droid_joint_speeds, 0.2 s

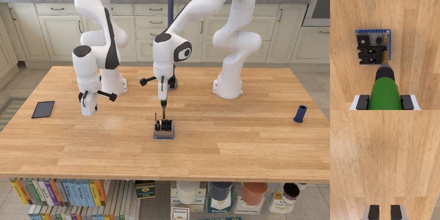R joints 14 -5 -11 148 -1 36 94, 501 -334 193, 1 0 -100, 100 0 1, 13. L joints 13 5 36 134 -5 42 -39, 396 -27 206, 0 0 -100, -100 3 0, 34. Camera 1416 6 894, -79 -2 -61, -2 100 0

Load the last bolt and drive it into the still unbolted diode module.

[0.00, 0.00, 0.00, 0.00, 0.00, 0.00, 0.00, 0.84, 0.01, 0.04, -0.01, 0.01, -0.04, -0.04, 0.03, 1.00]
